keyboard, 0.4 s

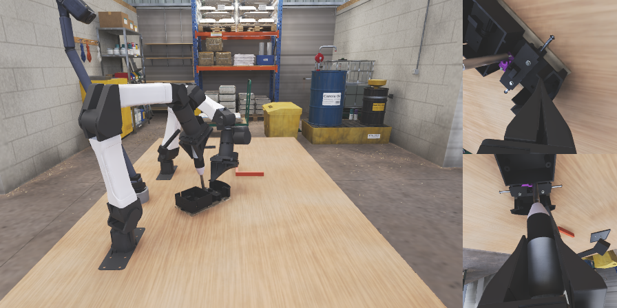R -128 310 970, 30 86 42, -81 0 59, 36. L -79 431 1061, -12 91 -40, 26 42 87, 0. Camera 498, 0 30 96, 100 1 0

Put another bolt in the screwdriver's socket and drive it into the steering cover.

R> d5 w6 k2 j2 x10
